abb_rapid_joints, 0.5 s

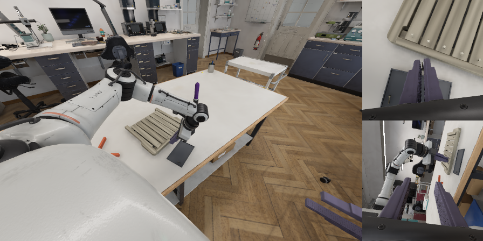R joints 53 64 -80 83 -5 71 -27, 433 -177 979, 0 100 0, 0 0 -100, 46. L joints 87 40 -113 91 79 -94 -9, 430 348 826, -20 47 -86, 89 46 5, 6. Torso joints 376. Base. Head 38 42. Camera 135 52 1352, 58 46 -67, 62 -78 0
T_ROB_R: MoveAbsJ [52.9,64.2,-79.9,83.2,-4.6,71.5,-26.8], vmax, fine, tool0;
T_ROB_R: g_MoveTo 46.0;
T_ROB_L: MoveAbsJ [86.8,40.1,-113.5,90.6,79.3,-94.2,-8.8], vmax, fine, tool0;
T_ROB_L: g_MoveTo 6.1;
Set_torso [376.4];
Set_base [0.0,0.0,0.0];
Set_head [38.4,42.2];

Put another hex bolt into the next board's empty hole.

T_ROB_R: MoveAbsJ [52.6,63.8,-80.0,82.7,-4.7,71.6,-27.3], vmax, fine, tool0;
T_ROB_L: MoveAbsJ [86.8,61.6,-107.0,83.6,85.6,-77.1,-23.0], vmax, fine, tool0;
T_ROB_L: g_MoveTo 3.1;
Set_torso [380.5];
Set_head [38.5,42.2];
